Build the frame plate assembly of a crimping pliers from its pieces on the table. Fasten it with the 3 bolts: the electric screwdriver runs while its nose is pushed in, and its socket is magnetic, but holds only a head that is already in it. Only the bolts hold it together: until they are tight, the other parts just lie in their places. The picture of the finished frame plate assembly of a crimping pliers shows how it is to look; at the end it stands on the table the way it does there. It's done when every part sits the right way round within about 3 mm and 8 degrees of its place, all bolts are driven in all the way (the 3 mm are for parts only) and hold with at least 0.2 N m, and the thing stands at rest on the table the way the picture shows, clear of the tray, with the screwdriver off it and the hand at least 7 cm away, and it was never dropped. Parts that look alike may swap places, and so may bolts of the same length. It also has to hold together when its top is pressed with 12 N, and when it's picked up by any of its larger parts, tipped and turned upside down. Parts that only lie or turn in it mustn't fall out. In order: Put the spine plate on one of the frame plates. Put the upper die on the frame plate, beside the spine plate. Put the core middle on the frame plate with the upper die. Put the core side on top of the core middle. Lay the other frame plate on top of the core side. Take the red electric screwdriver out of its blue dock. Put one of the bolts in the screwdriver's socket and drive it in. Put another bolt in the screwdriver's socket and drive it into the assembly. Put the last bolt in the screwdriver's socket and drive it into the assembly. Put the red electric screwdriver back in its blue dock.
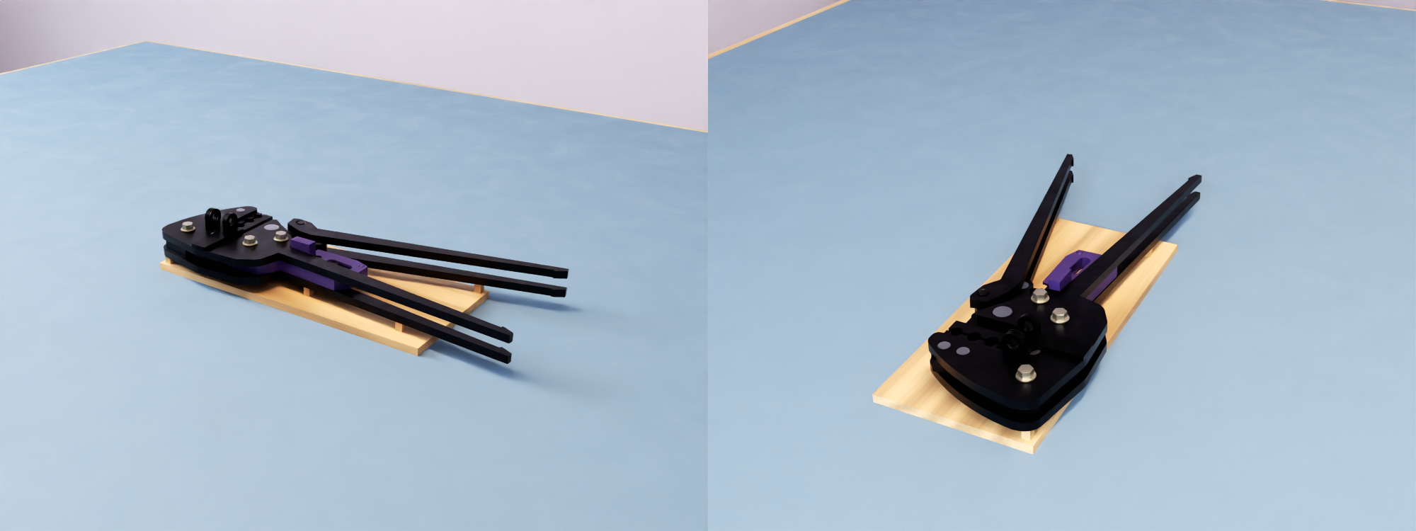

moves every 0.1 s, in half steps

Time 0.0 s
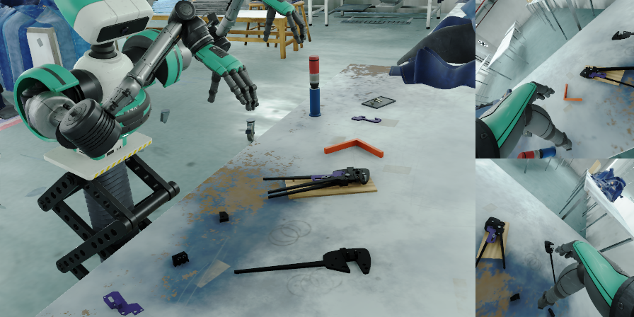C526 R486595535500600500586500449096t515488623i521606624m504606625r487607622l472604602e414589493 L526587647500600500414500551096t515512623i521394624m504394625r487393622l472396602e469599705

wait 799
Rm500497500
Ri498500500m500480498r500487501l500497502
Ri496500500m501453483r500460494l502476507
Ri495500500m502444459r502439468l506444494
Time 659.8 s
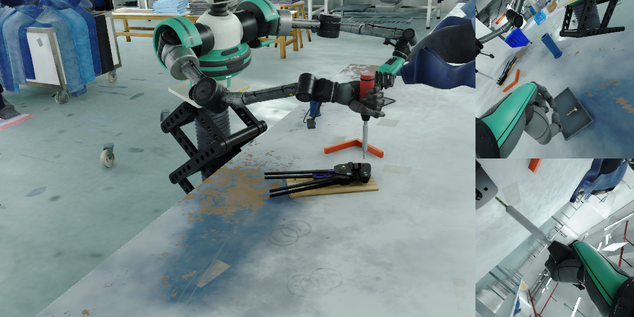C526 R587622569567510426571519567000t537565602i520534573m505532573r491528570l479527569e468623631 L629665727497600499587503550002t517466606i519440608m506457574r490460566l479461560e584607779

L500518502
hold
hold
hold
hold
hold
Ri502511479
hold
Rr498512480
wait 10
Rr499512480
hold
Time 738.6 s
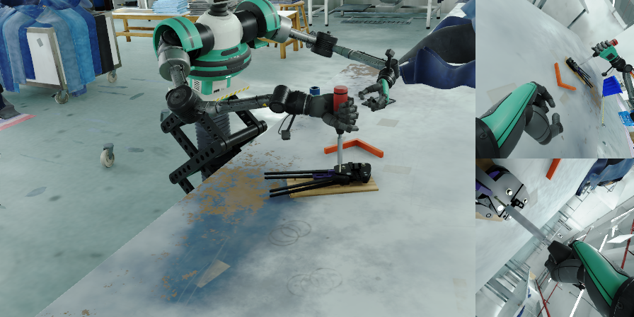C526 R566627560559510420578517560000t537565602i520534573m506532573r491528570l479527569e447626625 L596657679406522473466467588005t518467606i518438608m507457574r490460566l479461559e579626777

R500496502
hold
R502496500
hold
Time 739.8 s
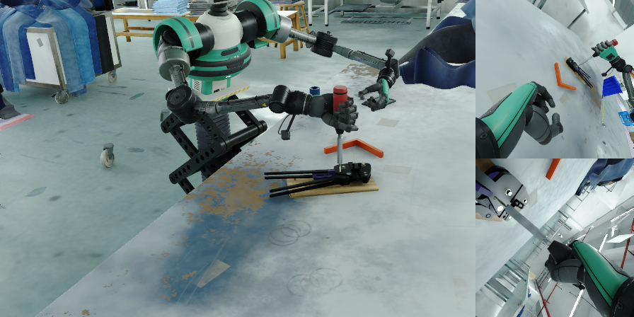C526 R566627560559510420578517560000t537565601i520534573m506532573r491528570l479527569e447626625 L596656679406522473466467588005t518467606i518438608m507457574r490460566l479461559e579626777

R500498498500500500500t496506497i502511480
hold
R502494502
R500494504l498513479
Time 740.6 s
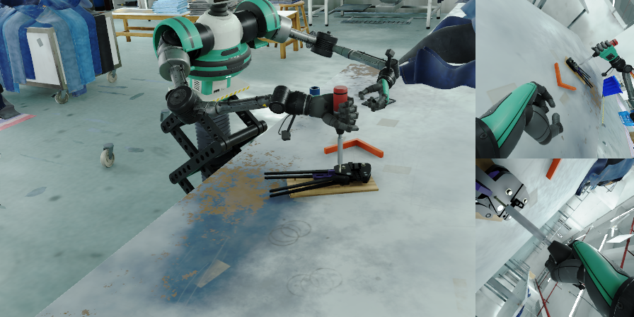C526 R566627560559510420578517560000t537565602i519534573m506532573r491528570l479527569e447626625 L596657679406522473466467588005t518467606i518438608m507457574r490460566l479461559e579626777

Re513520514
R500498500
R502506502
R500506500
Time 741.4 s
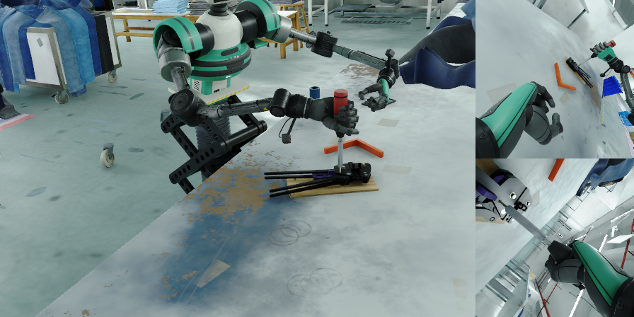C526 R566630560559510420578517560000t537565602i519534573m506532573r491528570l479527569e449630627 L596657679406522473466467588005t518467606i518438608m507457574r490460566l479461559e579626777

R500508500m499510484
R498504500
hold
hold
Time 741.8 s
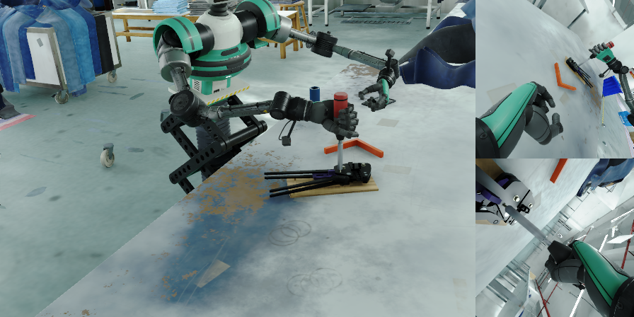C526 R566631560559510420578517560000t537565602i519534573m505532573r491528570l479527569e449631627 L596657679406522473466467588005t518467606i518438608m507457574r490460566l479461559e579626777

Rt497506496
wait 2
R500500500
R500504502
R500508502i502511481m500510483
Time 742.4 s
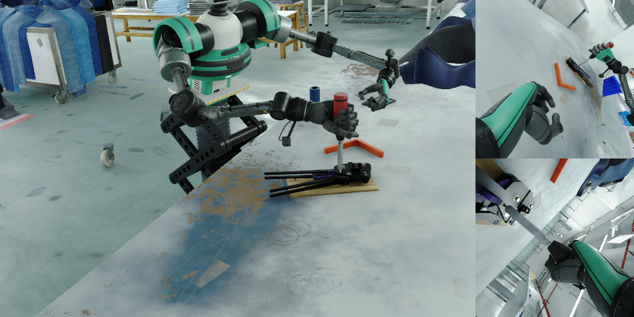C526 R566632560559510420578517560000t537565601i519534573m505532573r491528570l479527569e449631627 L596657679406522473466467588005t518467606i518438608m507457574r490460566l479461559e579626777

R500510500
R500512500
R500512500
hold
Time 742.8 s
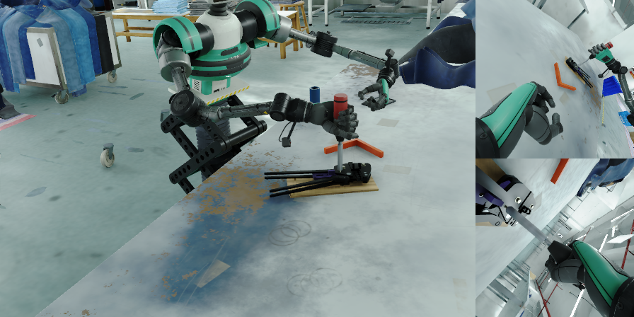C526 R566633560559510420578517560000t537565601i519534573m505532573r491528570l479527569e449631628 L596656680406522473466467588005t518467606i518438608m507457574r490460566l479461559e579626777

hold
R500510502
hold
hold
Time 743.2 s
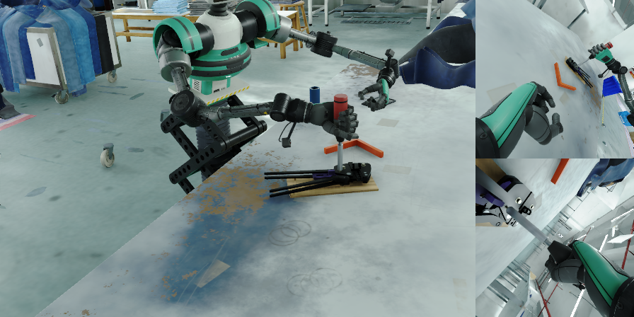C526 R566633560559510420578517560000t537565601i519534573m505532573r491528570l479527569e449631628 L596656680406522473466467588005t518467606i518438608m507457574r490460566l479461559e579626777

R500510502
R500512502
hold
hold
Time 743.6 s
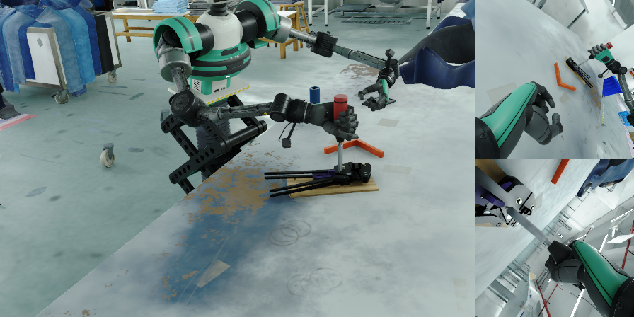C526 R566633560559510420578517560000t537565601i519534573m505532573r491528570l479527569e449631628 L596656680406522473466467588005t518467606i518438608m507457574r490460566l479461559e579626777

Rm501510484
Ri503511480
R500512500
Rt497505497
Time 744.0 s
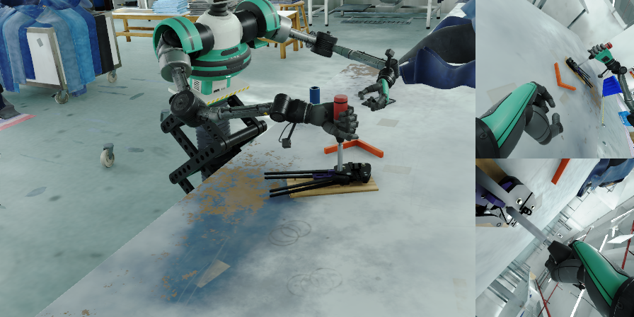C526 R566633560559510420578517560000t537565601i519534573m506532573r491528570l479527569e449631628 L596656680406522473466467588005t518467606i518438608m507457574r490460566l479461559e579626777

hold
R500510502
hold
R500512502m500510484
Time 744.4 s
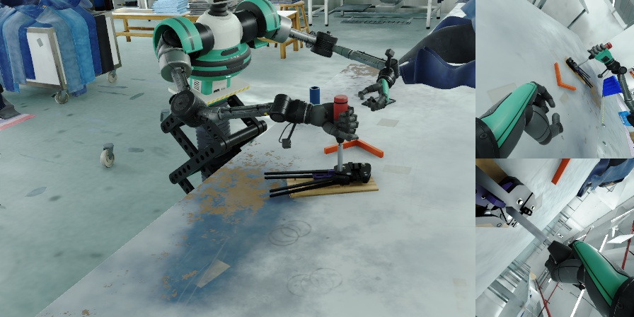C526 R566634560559510420578517560000t537565601i519534573m506532573r491528570l479527569e449631628 L596656679406522473466467588005t518467606i518438608m507457574r490460566l479461559e579626777

Rr499512480
hold
hold
hold
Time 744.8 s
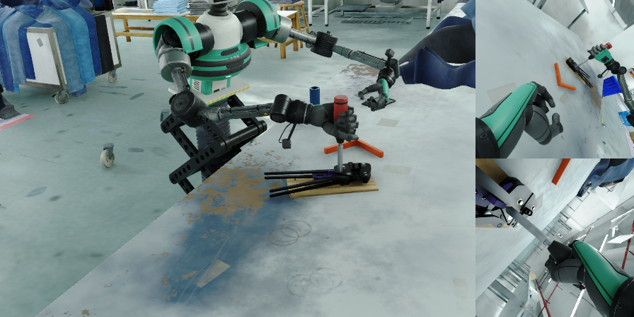C526 R566634560559510420578517560000t537565601i519534573m506533573r492527568l479527569e449631628 L596656680406522473466467588005t518467606i518438608m507457574r490460566l479461559e579626777

R500512502r498513482l498513479
Rt498506497
Rm499510483
R500512500r499513483
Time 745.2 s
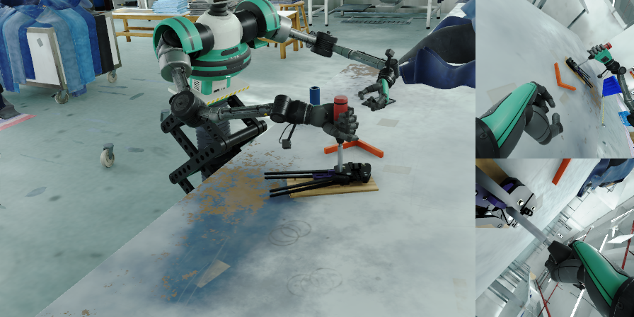C526 R566634560559510420578517560000t537565602i519534573m505532573r491527568l479527569e449632628 L596656680406522473466467588005t518467606i518438608m507457574r490460566l479461559e579626777

hold
hold
R500512502
hold
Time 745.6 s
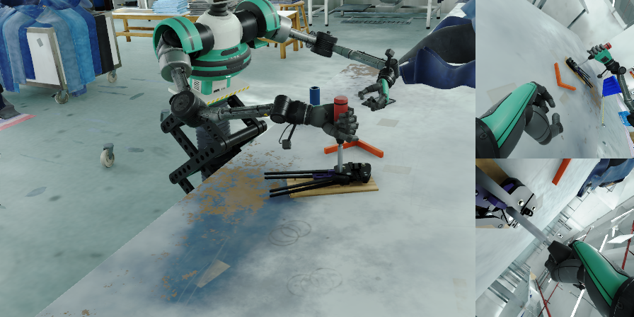C526 R566634560559510420578517560000t537565602i519534573m505532573r492527568l479527569e449632628 L596656680406522473466467588005t518467606i518438608m507457574r490460566l479461559e579626777

Rm500510483r498513484
R500512500
Rt497506496
hold
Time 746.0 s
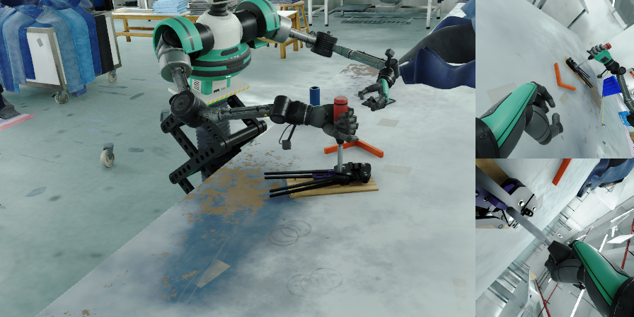C526 R566634560559510420578516560000t537565602i520534573m505533573r491527569l479528569e449632628 L596656680406522473466467588005t518467606i518438608m507457574r490460566l479461559e579626777

hold
hold
Rl499513478e514528522
R500502502m501510483
R500488500r499514484
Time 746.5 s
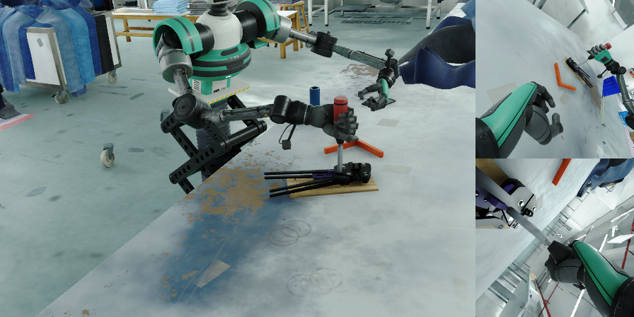C526 R566634560559511420578517560000t537565601i520534573m505532573r491527569l479528569e451634630 L596657680406522473466467588005t518467606i518438608m507457574r490460566l479461559e579626777

R498468500r499514485
R496446502
R496434502
R498446502t496506497
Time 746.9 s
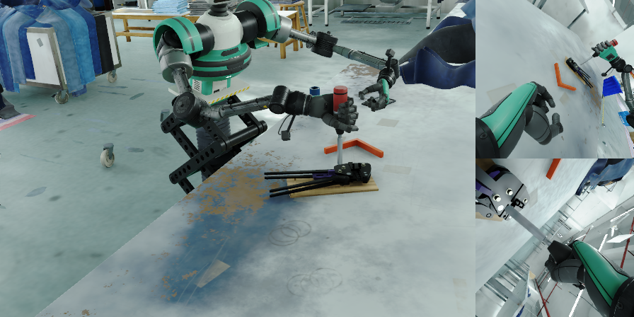C526 R566625560559510420578517560000t537565601i520534573m506533573r492528569l479528569e451632628 L596656679406523473466467588005t518467606i518438608m507457574r490460566l479461559e579626777

R500466500m500510483
R500484500
hold
hold
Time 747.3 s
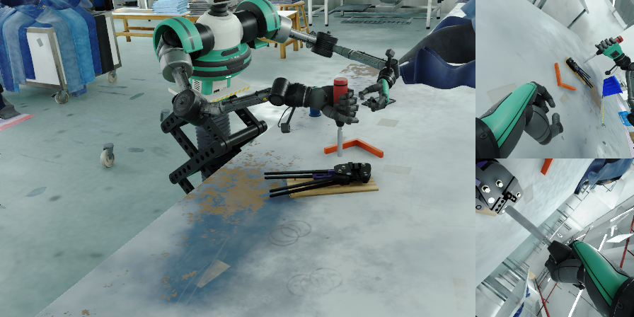C526 R566621560559510420578517560000t537565602i520534573m506533573r492528569l479528569e451630628 L596657679406522473466467588005t518467606i518438608m507457574r490460566l479461559e579626778

Rr498513485
Ri502511480
Rm499510483
Rt497506497
hold
Rr498512483
hold
Rm500510483
hold
Rr499512483
hold
hold
Rt497507496
Rr499512482
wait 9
Rm501510483r498512481
hold
hold
hold
Rm500510483
Rr499513483
hold
Rl498513477
hold
Ri503511480
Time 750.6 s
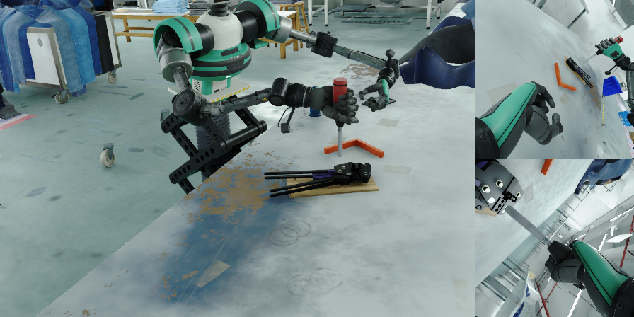C526 R566621560559510420578517560000t537565602i520534573m506532573r491527568l479527568e451630628 L596657679406522473466467588005t518467606i518438608m507457574r490460566l479461559e579626777

Rt498506496r498513484
hold
hold
hold
hold
Rm499510483
hold
Rr499513485
Rl499513478
Rm500510483
Rr498513485
hold
hold
Rt497505497
hold
hold
hold
hold
Rt496505497
hold
Ri502511480r499514485
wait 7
Rt497505498
Rm501510483r498514485
hold
hold
Rm500510483
hold
hold
hold
hold
hold
hold
Rt497506496l498513478
hold
hold
hold
hold
hold
hold
Ri503511480
Rt498506497
Rm499510483
hold
hold
Rl499513477
Rm500510483
hold
hold
hold
hold
hold
hold
Rr498514486
hold
hold
Ri502511480
Rt497506496r498512484
hold
Rl498513478
B498501500
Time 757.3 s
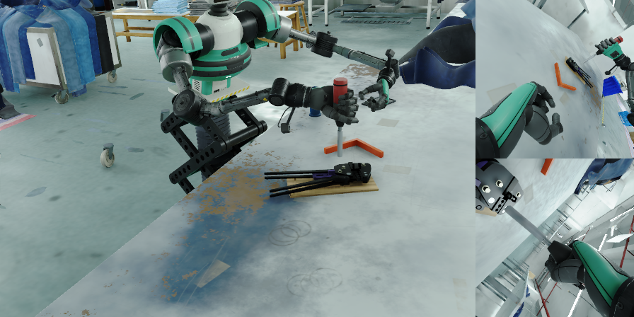C526 R566621560559510420578517560000t537565601i519534573m505532573r491529570l479527568e451630628 L596657679406522473466467588005t518467606i518438608m507457574r490460566l479461559e579626777

Rr499512483 B493504500
Rt497506497 B485508499
B476513499
B468518499
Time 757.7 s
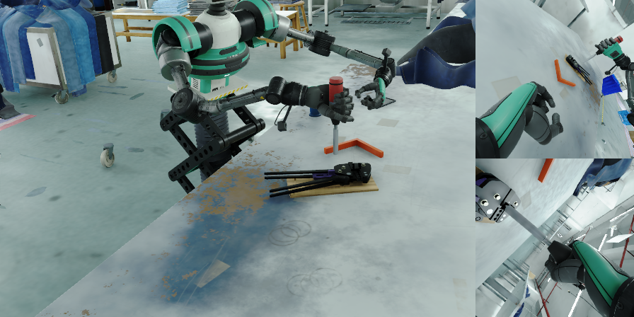C526 R564622566559510420578517560000t537565602i519534573m505532573r491528570l479527568e449630634 L594657685406522473467467588005t518467606i518438608m507457574r490460566l479461559e577626784

B461522499
Rm501510483 B456525499
Rt496506497 B451527499
Rr499512482 B447529498
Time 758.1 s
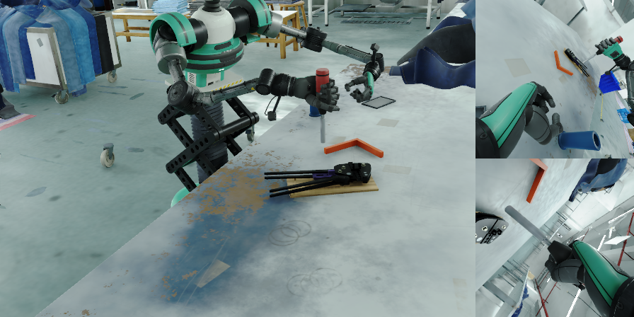C526 R557622589559510420579517560000t537565602i519534573m506532573r491528570l479527568e444630655 L588657708406522473467467588005t518467606i518438608m507457574r490460566l479461559e572626804

Rm500510483 B444531498
Rl499513478 B443532498
B443531498
B445530498
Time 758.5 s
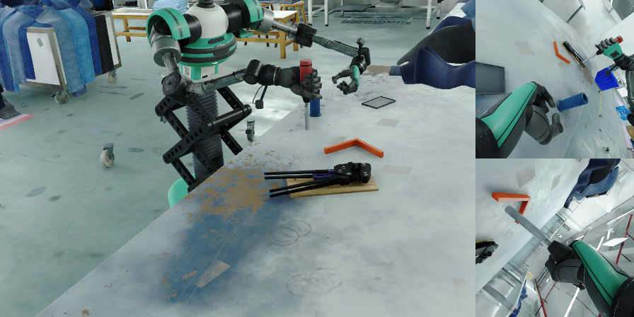C526 R549621616558510419579517559000t536565602i519534573m506532573r491528570l479527568e436630681 L580657735406522474467467589005t518467606i518438608m507457574r490460566l479461559e565626829

B449529499
B454526499
B459523499
Rt497506496 B466519499
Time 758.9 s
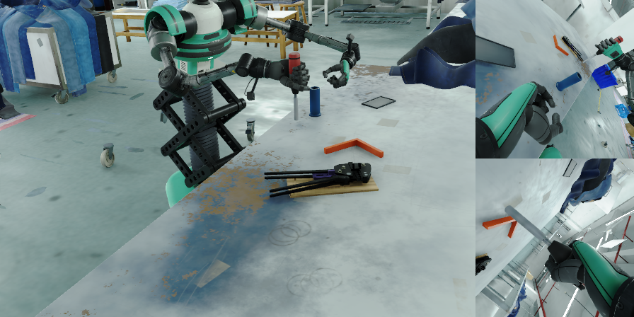C526 R543621637558509419579517559000t536565602i519534573m506532573r491528570l479527568e430630703 L575656755406522474468467589005t518467606i518438608m507457574r490460566l479461559e559626851

B473515499
B482510499
B490505500
Ri503511480
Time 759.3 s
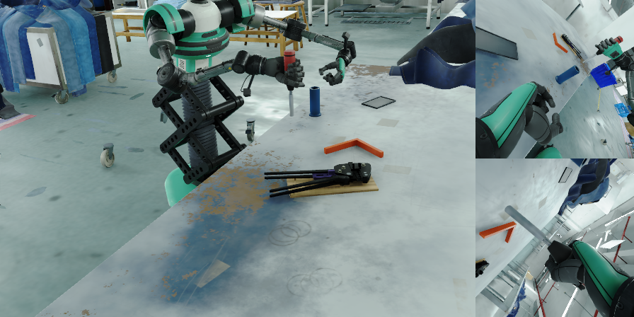C526 R541621644558509419579517559000t537565601i519534573m506532573r491528570l479527568e427630713 L573656763406522474468467589005t518467606i518438608m507457574r490460566l479461559e557626860

Rr498512481
Rm499510483
hold
hold
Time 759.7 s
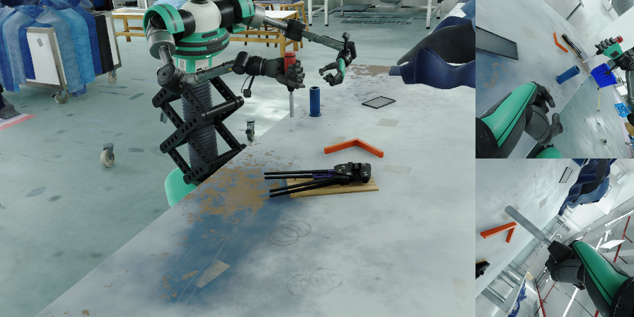C526 R541621644558510419579517559000t537565601i519534573m505532573r491527568l479527568e427630713 L573657762406522474468467589005t518467606i518438608m507457574r490460566l479461559e557626860

Rr499513483
Rm500510483
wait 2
Rr498513484
Rt498505497
